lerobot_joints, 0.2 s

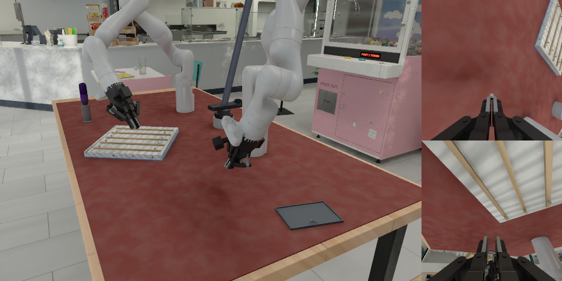R joints 30 51 -5 73 -41 59 -75, 469 159 133, -27 55 -79, -90 -43 1, 12. L joints -74 39 -18 113 -10 55 69, 276 524 87, 7 -53 -85, -9 -85 52, 2. Camera 730 1251 489, -44 -82 -36, -88 47 0
{"right_j1.pos": 30.4, "right_j2.pos": 51.0, "right_j3.pos": -4.6, "right_j4.pos": 72.8, "right_j5.pos": -40.8, "right_j6.pos": 58.6, "right_j7.pos": -75.4, "right_grip.pos": 14, "left_j1.pos": -74.3, "left_j2.pos": 38.7, "left_j3.pos": -18.2, "left_j4.pos": 113.4, "left_j5.pos": -10.3, "left_j6.pos": 55.1, "left_j7.pos": 69.1, "left_grip.pos": 2}

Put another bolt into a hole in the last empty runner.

{"right_j1.pos": 34.2, "right_j2.pos": 53.1, "right_j3.pos": -4.7, "right_j4.pos": 66.9, "right_j5.pos": -41.2, "right_j6.pos": 58.9, "right_j7.pos": -79.9, "right_grip.pos": 14, "left_j1.pos": -76.3, "left_j2.pos": 39.6, "left_j3.pos": -25.3, "left_j4.pos": 116.2, "left_j5.pos": -12.9, "left_j6.pos": 52.1, "left_j7.pos": 78.9, "left_grip.pos": 0}
